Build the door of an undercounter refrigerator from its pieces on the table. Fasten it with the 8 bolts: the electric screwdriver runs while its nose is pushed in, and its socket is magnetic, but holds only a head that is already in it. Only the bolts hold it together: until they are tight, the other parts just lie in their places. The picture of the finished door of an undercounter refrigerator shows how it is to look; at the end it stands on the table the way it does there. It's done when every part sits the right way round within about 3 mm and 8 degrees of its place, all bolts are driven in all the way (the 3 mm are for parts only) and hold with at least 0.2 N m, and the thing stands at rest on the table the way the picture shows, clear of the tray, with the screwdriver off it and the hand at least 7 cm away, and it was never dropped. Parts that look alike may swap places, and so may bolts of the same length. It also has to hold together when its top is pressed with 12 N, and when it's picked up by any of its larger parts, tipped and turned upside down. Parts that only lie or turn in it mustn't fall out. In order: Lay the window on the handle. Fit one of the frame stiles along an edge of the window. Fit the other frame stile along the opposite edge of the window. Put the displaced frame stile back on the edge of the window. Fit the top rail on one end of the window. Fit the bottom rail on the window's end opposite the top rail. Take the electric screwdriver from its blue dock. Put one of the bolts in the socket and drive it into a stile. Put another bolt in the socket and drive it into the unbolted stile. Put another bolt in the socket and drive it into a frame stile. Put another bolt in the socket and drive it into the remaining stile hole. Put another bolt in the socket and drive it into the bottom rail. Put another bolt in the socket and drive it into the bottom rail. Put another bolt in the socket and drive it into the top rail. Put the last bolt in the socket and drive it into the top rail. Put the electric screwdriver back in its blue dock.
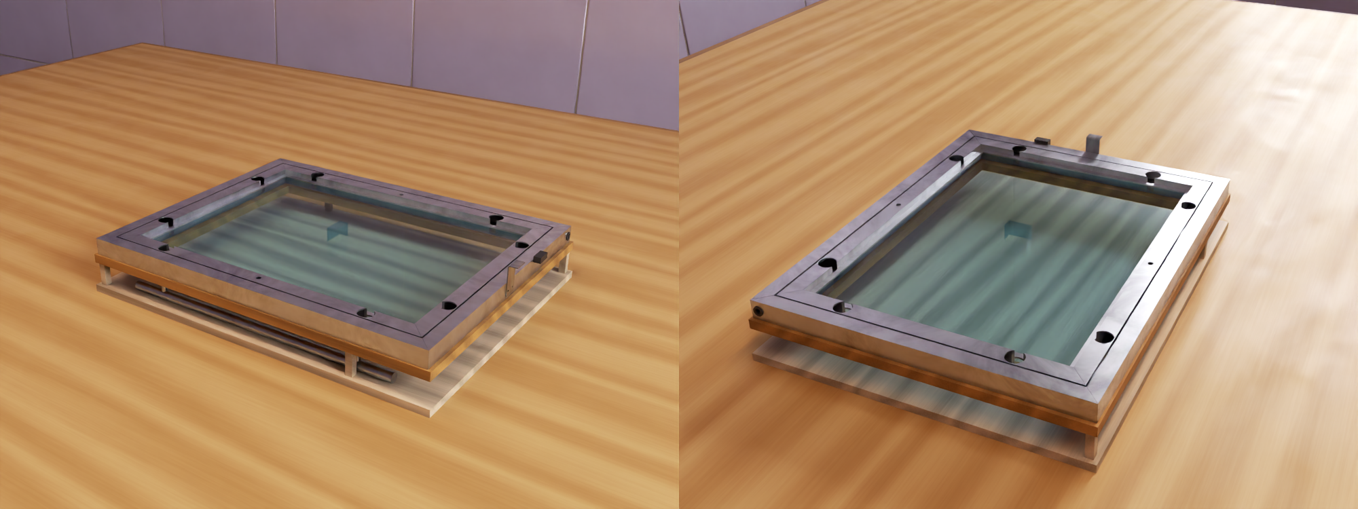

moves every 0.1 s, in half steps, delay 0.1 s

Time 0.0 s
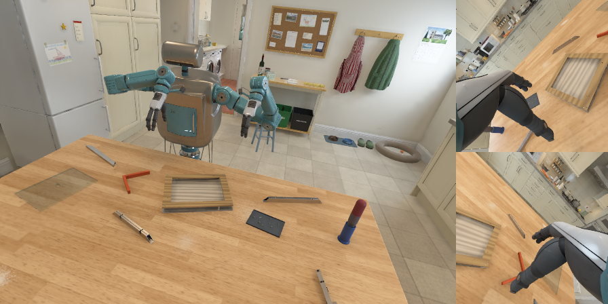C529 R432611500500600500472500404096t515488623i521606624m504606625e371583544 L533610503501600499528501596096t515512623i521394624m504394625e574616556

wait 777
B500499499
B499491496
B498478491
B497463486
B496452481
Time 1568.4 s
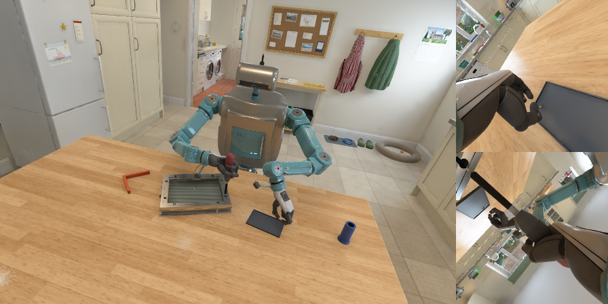C529 R521634444548498412588495548000t535563603i520536570m506535569e450649537 L572680429502600499441502581003t517467606i518440607m506457575e622636484

hold
hold
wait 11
Rm499509490
hold
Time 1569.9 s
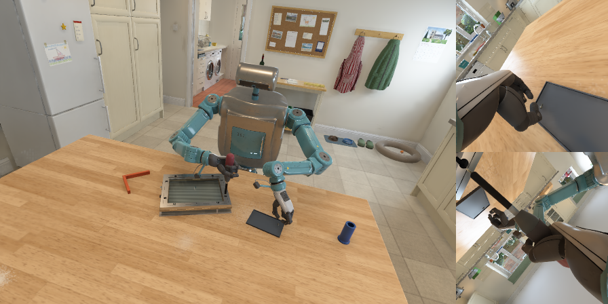C529 R521634444548498412588495548000t535563603i520536570m505535569e450650537 L572680429502600499441502581003t517467606i518440607m506457575e622636484

hold
hold
Rm500509490
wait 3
Rm501509490
hold
hold
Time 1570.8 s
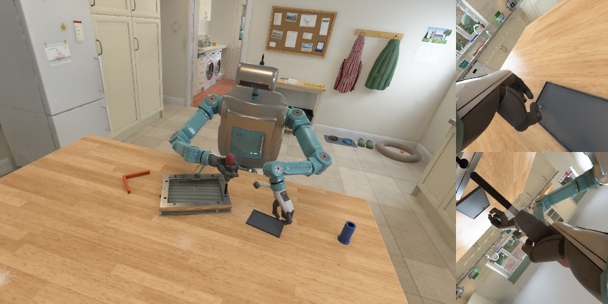C529 R521634444548498412588495548000t535563603i520536570m505535569e450650537 L572680429502600499441502581003t517467606i518440607m506457575e622636484

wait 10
Rm500509490
hold
hold
hold
hold
hold
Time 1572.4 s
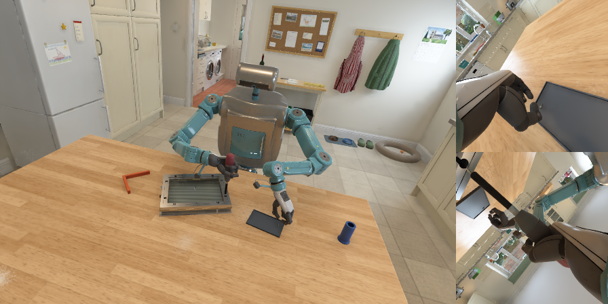C529 R521634444548498412588495548000t535563603i520536570m506535569e450650537 L572680429502600499441502581003t517467606i518440607m506457575e622636484

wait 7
Ri502511487m499509490
hold
hold
hold
hold
Rm500509490
hold
Rm501509490
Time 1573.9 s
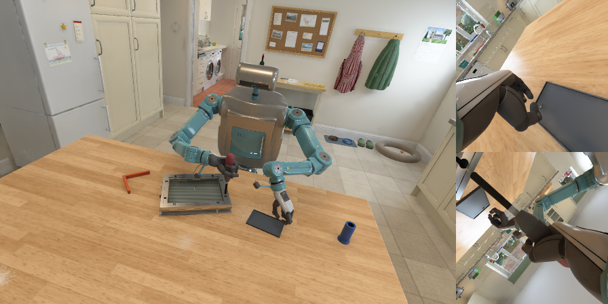C529 R521634444548498412588495548000t535563603i520536570m505535569e450650537 L572680429502600499441502581003t517467606i518440607m506457575e622636484

hold
hold
R500500500 L500502500
R501502502 L500504500
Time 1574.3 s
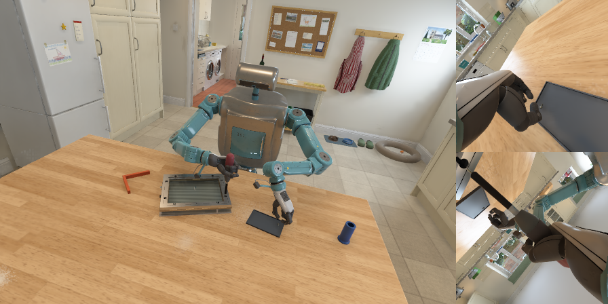C529 R521634444548498412588495548000t535563603i520536570m506535569e450650537 L572680429502600499441502581003t517467606i518440607m506457575e622636484

R501506502 L501510502
R501510502502498499500 L501518502
R501512502 L500524500501498502500
R501510502 L498526501
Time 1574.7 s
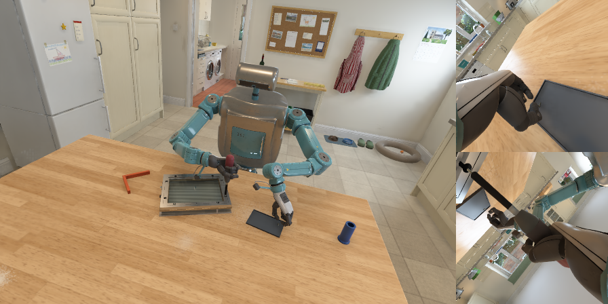C529 R521636444549498413587494549000t535563603i520536570m506535569e451651538 L572683429501600500441501581003t517467606i518440607m506457575e622637484

R501508502 L498524501e501504502
R501508502 L501518502
R500508500 L500512500
R500506500i502511486 L500508500
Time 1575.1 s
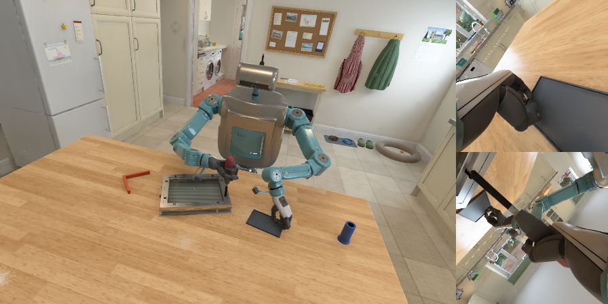C529 R521638445549498413587494549000t535563603i520536570m506535569e451652538 L572687430501600499441501580003t517467606i518440607m506457575e622638484

R500504500 Lt500496500i500504500
R500506500 Lt500495500i500504501
R500510500
R498512501 Li500504500
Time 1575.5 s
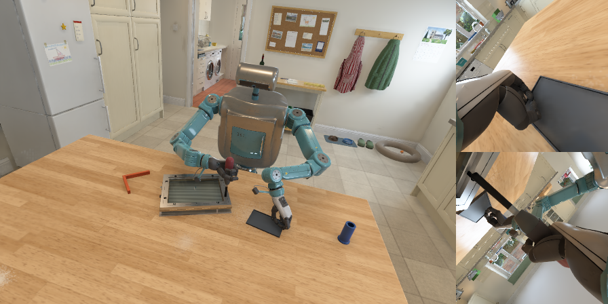C529 R521639445549498413587494549000t535563603i520536570m506535569e451652538 L572687429501600499441501580000t518462606i518443608m506457574e622638485

Li500505500
Rm500509489 Lt500499500i501505500
R500500500i501511486 L499506503t500497500
R500500500 Lt500501500i500501500
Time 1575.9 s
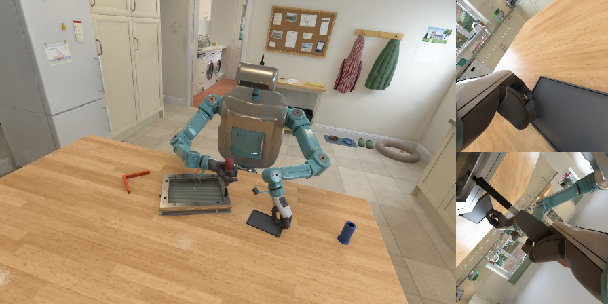C529 R521640445549498413587494549000t535563603i520536570m506535569e451653539 L572687429501600499440502580000t518461606i519447608m506457574e622638485

Lt500498499i500502499m500499499
Lt500497498i500504498m501500497
Rm500509490 Li501504498
Lm500500497
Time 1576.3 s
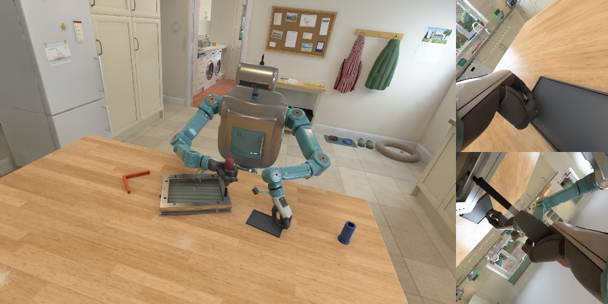C529 R521640445549498413587494549000t535563603i519536570m505535568e451653539 L572687429501600499441502580000t517461606i519447608m507457572e622638485

Lm500500497
L499506503m500500497
Lm500500497
L499502503t501498499i500503499m500500497
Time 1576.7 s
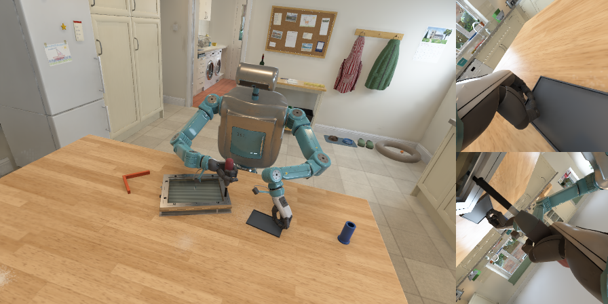C529 R521640445549498413587494549000t535563603i519536570m505535569e451653539 L572687429501600499440502580000t517461606i519447608m507457568e622638485

Ri502511486 L499498503
L499492503t501499499i500502499m500499499
L500486500
L500484500m500500501
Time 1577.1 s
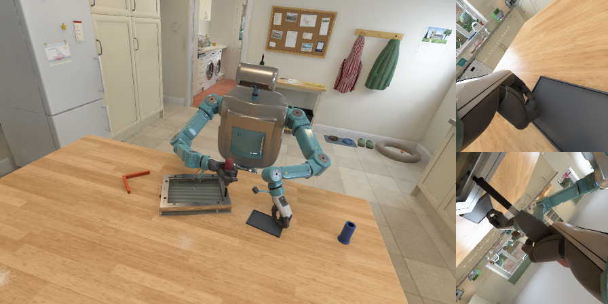C529 R521640445549498413587494549000t535563603i520536570m505535569e451653539 L572685430501600499441501580000t518461606i519447608m507456567e622638484

L500488500m500500502
hold
L500498500t500499500m500500502
hold
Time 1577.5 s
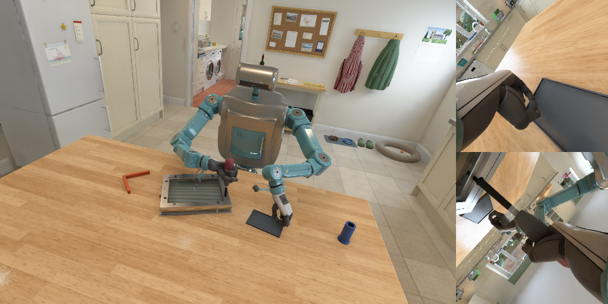C529 R521640445549498413587494549000t535563603i520536570m505535569e451653539 L572684430501600500441501580000t518461606i519447608m507456569e622637484

hold
hold
Li500501500
R500504500 Lt500498499m500500501
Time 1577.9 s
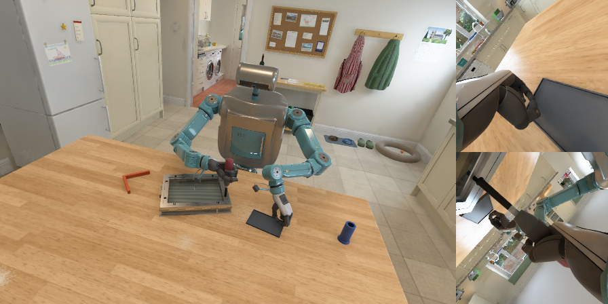C529 R521640445549498413587494549000t535563603i520536570m505535569e451653539 L572684430501600500441501580000t518461606i519447608m507456569e622637484

R500508500m500510491
R500514500
R500514500500500500500
hold
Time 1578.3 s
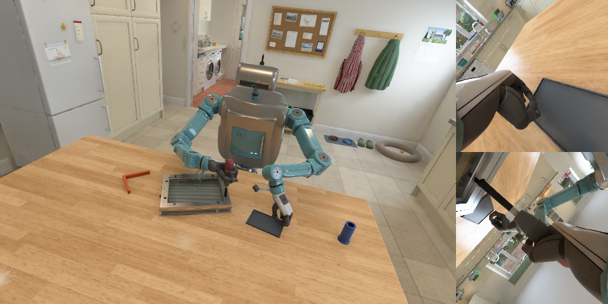C529 R521641445549499413587494549000t535563603i520536570m505535569e452653539 L572684430501600499441501580000t518461606i519447608m507456570e622637484

R498512501i503510486
hold
hold
R500512500
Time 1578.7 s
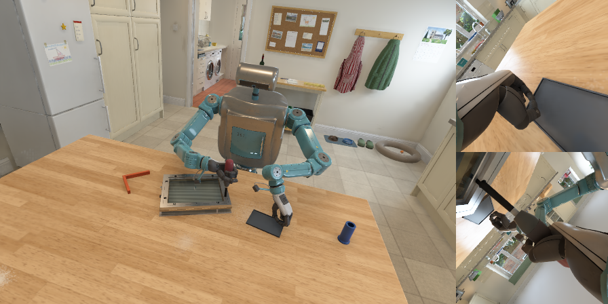C529 R521642445549499413587494549000t535563603i520536570m505535569e452653539 L572684430501600499441501580000t518461606i519447608m507456570e622637484

Rm501509490
R501514502
hold
Ri502511486
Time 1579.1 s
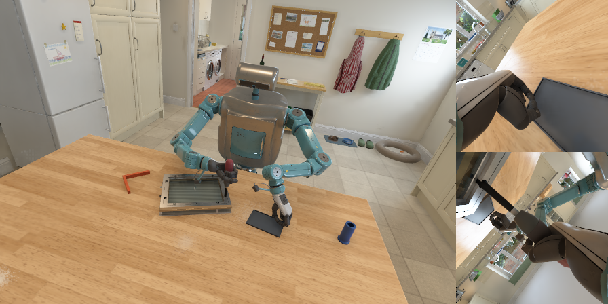C529 R521642445549499413587494549000t535563603i520536570m506535569e452653539 L572684430501600499441501580000t518461606i519447608m507456570e622637484

hold
hold
hold
hold
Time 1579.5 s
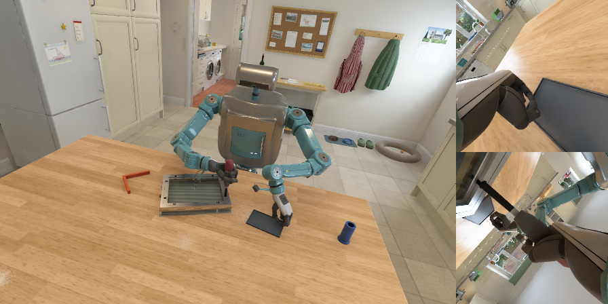C529 R521642445549499413587494549000t535563603i520536570m506535569e452653539 L572684430501600499441501580000t518461606i519447608m507456570e622637484

hold
Rm500509490
hold
R498514501i501511486
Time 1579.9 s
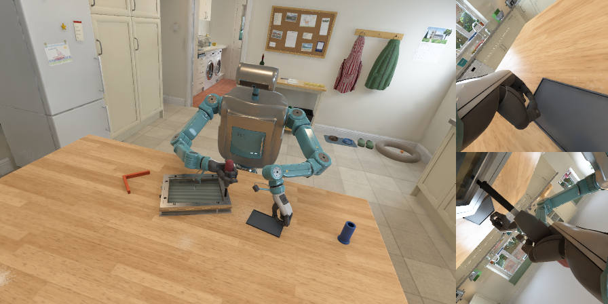C529 R521642445549499413587494549000t535563603i520536570m505535569e452653539 L572684430501600499441501580000t518461606i519447608m507456570e622637484

hold
hold
R500512500
hold
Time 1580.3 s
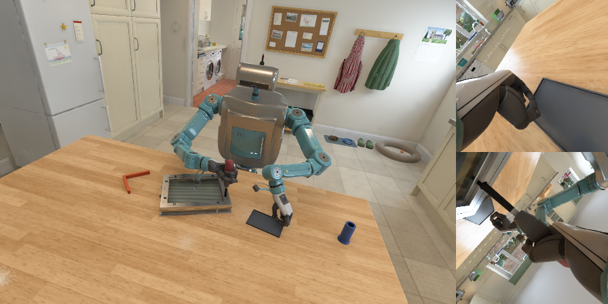C529 R521642445549499413587494549000t535563603i519536570m505535569e452653539 L572684430501600499441501580000t518461606i519447608m507456570e622637484

Li500502499
hold
R498514501i502510486
hold
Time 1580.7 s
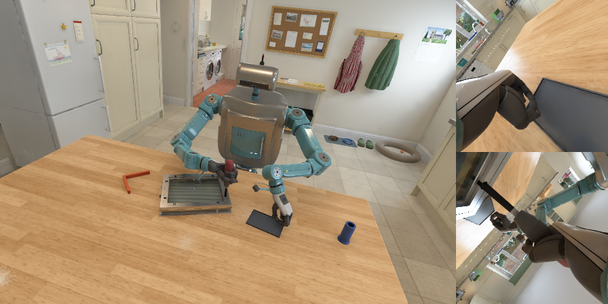C529 R521642445549499413587494549000t535563603i519536570m505535569e452653539 L572684430501600499441501580000t518461606i519447608m507456570e622637484

hold
hold
hold
hold
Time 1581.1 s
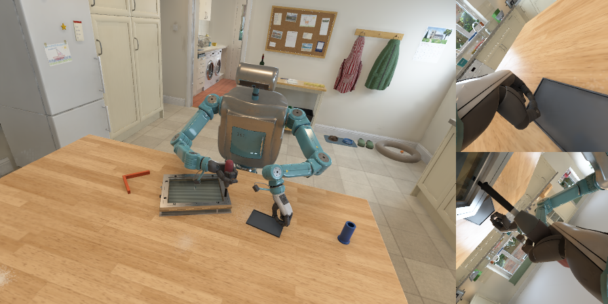C529 R521642445549499413587494549000t535563603i520536570m505535569e452653539 L572684430501600499441501580000t518461606i519447608m507456570e622637484

Ri502510486
hold
R501514502
hold
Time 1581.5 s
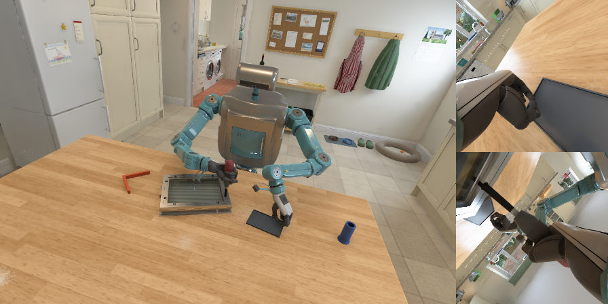C529 R521642445549499413587494549000t535563603i520536570m505535569e452653539 L572684430501600499441501580000t518461606i519447608m507456570e622637484

hold
hold
Ri503510486
hold
R498512501
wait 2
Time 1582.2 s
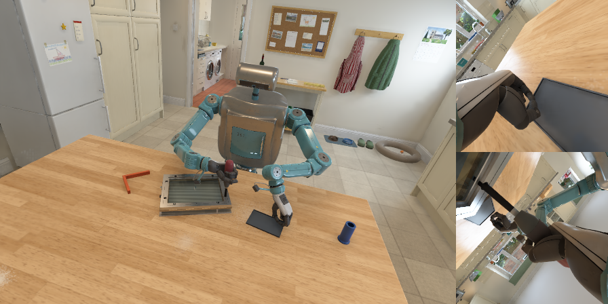C529 R521642445549499413587494549000t535562603i520536570m505535569e452653539 L572684430501600499441501580000t518461606i519447608m507456570e622637484

hold
Ri502510486
hold
Re491494503
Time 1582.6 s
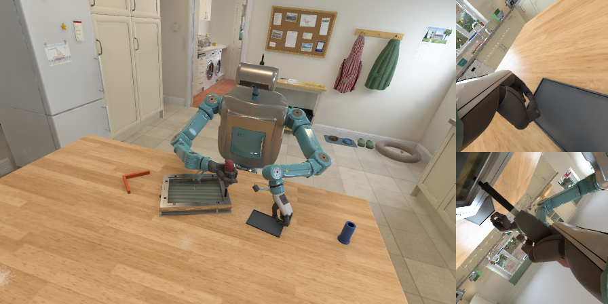C529 R521642445549499413587494549000t535563603i520536570m505535569e452653539 L572684430501600499441501580000t518461606i519447608m507456570e622637484

Rm501509490
hold
hold
Ri501510486
hold
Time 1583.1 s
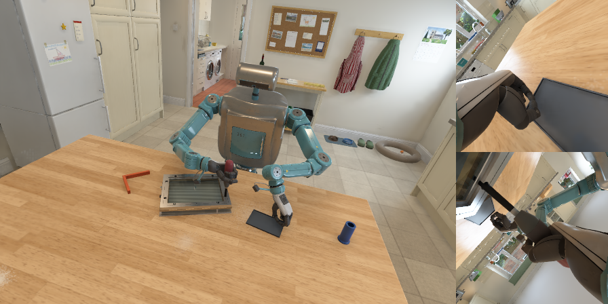C529 R521642445549499413587494549000t535563603i520536570m506535569e450651539 L572684430501600499441501580000t518461606i519447608m507456570e622637484

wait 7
Ri502510486
Rm500509489
R500508500 L500494500
R500502500 L500488500
R500490500m500509490 L498482501502502499500
R501478502 L497478503503506501500
R504462505 L495478508504512501500
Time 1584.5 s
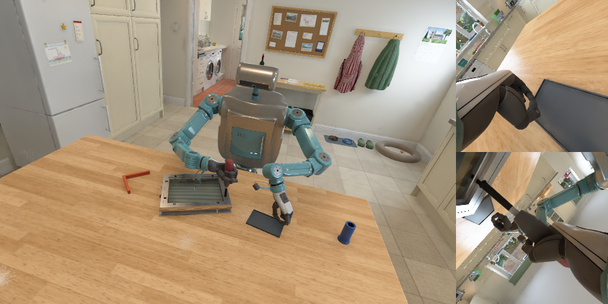C529 R521641444549499413587494549000t535563603i520536570m505535569e450651538 L571681430501600500442500581000t518461606i519447608m507456570e623636484

R507442508 L495482515508518499500
R517440513500498500500 L490488520513526500500
R530436517500496500500 L487494524515532501500
R541432526502492499500 L488498526515534501500
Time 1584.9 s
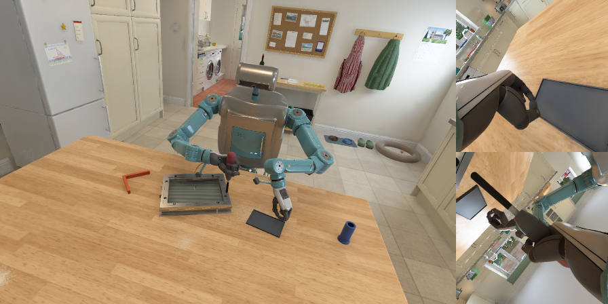C529 R524630446550498413587494550000t535563603i520536570m505535569e447645536 L570678434501600507455494589000t518461606i519447608m507456570e625634484

R546430534502492499500 L486498526515534501500
R550430537501492502500 L486500526515534501500e513490502
R551428537501492502500 L486500526516534503500
R553426536500492500500 L487500528516534503500
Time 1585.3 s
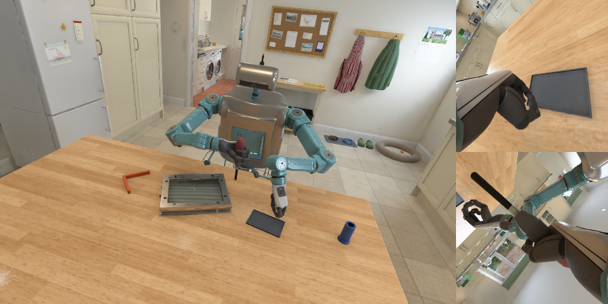C529 R535613454555498416584494555000t535563603i520536570m505535569e446636532 L567677441504598518482483597000t518461606i519447608m507456570e628633484

R555428533502490499500 L487502530515534501500
R555428533503490501500 L487502528515534501500
R555426535501492502500 L489502527515534501500
R551432535500492500500 L487502528515534501500
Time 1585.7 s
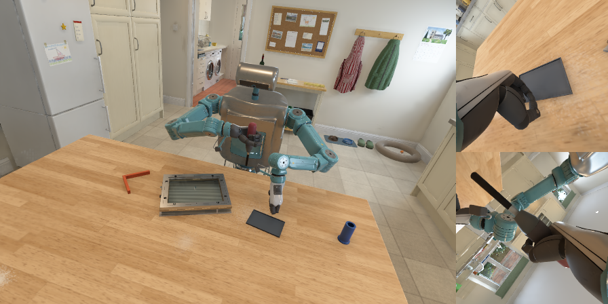C529 R546600461559498419580494559000t535563603i520536569m505535569e448623527 L565677446509596527503473596000t518461606i519447608m507456570e629633484

R543442531500494500500 L485502529517534500500
R530458523500496500500 L485502529517534500500
R518472515503496501500 L487498528515534501500
R509484507 L488498526512534504500
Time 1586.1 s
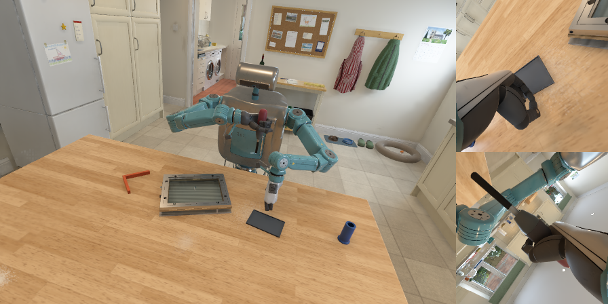C529 R554589467562498422578494562000t535563603i520536569m505535569e450615524 L563677453517592535527462589000t518461606i519447608m507456570e628633484

L487500524508534505500
L489502523505534507500
L490500520503534509500
L492500518502534512500e514498503
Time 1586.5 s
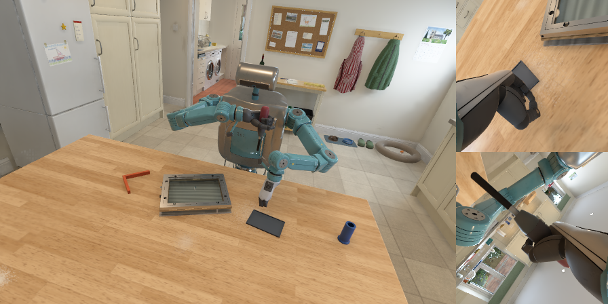C529 R555588467563498422578494563000t535563603i520536569m505535569e450614524 L560677458522591535550459577000t518461606i519447608m507456570e629633485

L492500518500536513500
L490500520500536513500
L492500520500534513500
L492500520500534513500
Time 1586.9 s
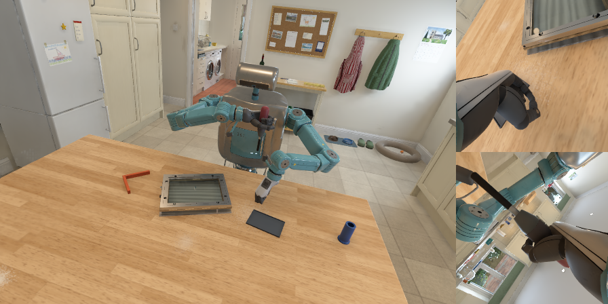C529 R555588467563498422578494563000t535563603i520536569m505535569e450614524 L559677461522593529571464560000t518461606i519447608m507456570e632634486

L494500519500536513500
L494500519500536513500
L492500520500534513500
L492500518500534513500
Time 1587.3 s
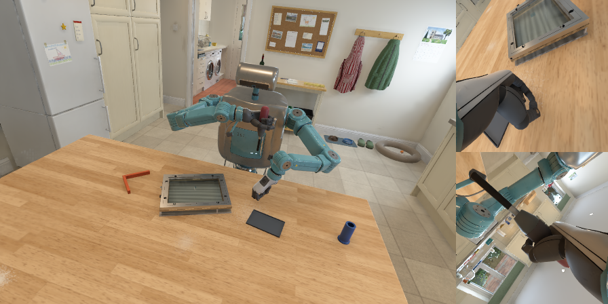C529 R555588467563498422578494563000t535563603i520536569m505535569e450614524 L557678465520595523589472537000t518461606i519447608m507456570e634635487

Rm500510491 L493500517500534513500
L493500517500534513500
L492498520500536513500
L492496520497534514500
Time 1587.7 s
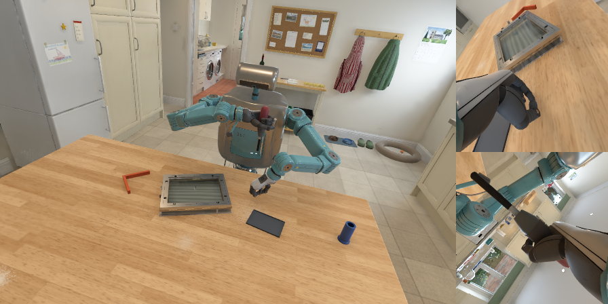C529 R555588467563498422578494563000t535563603i520536570m505535569e450614524 L556678468517597519597480516000t518461606i519447608m507456570e635637488

L492496518495532517500
Rm500509490 L492494513492530518500t500499500
L493492511490528519500
L493492511487526522500
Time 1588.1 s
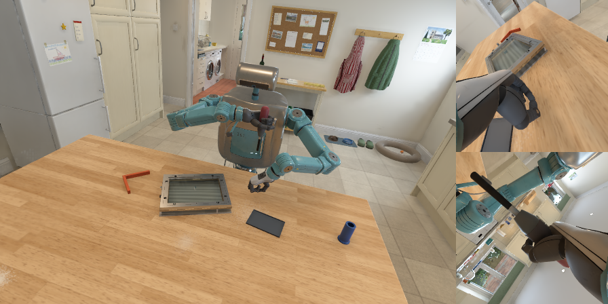C529 R555588467563498422578494563000t535563603i520536570m505535569e450614524 L553676471507599509599494491000t518461606i519448608m507456570e636639490

L493492511487526522500t500498499
L493492509487526522500
L493492509485528523500
L495492510485526523500e517504511
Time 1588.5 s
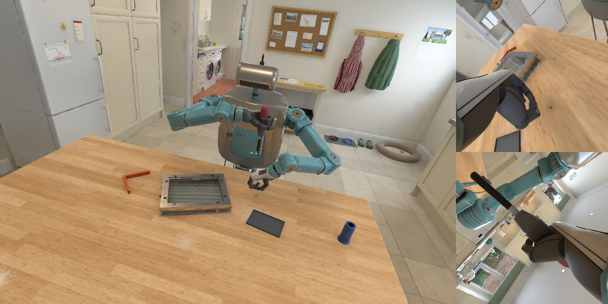C529 R555588467563498422578494563000t535563603i520536570m505535569e450614524 L551675472494600500596506473000t518460606i519448608m507456570e639641492

L495492510487526522500
L495492510487526522500
L495492508485526523500
L495492508485526523500
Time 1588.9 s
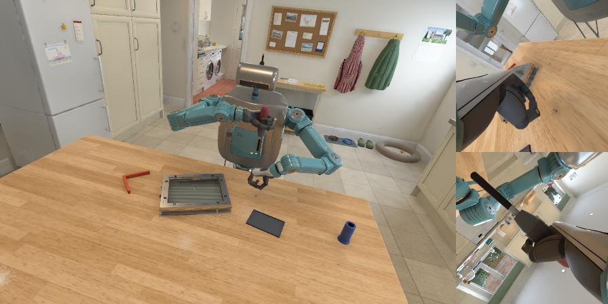C529 R555588467563498422578494563000t535563603i520536570m505535569e450614524 L549673474477597492587517454000t518460606i519448608m507456570e642642495

L495492508487526522500
L493492509487526522500
L493490509485526523500
L495486508483524523500
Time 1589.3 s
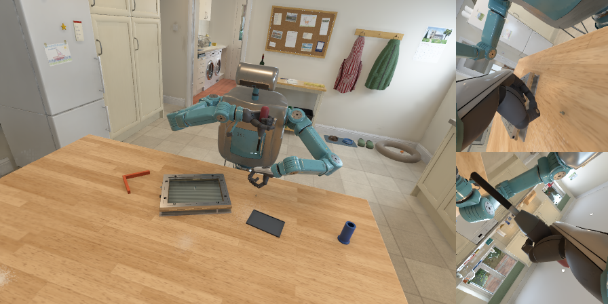C529 R555588467563498422578494563000t535563603i520536570m505535569e450614524 L547671475459591488573525436000t518460606i519448608m507456570e643645497

L498484507481520524500
L500480506479516525500
L500476506477514525500
L500474506477512525500
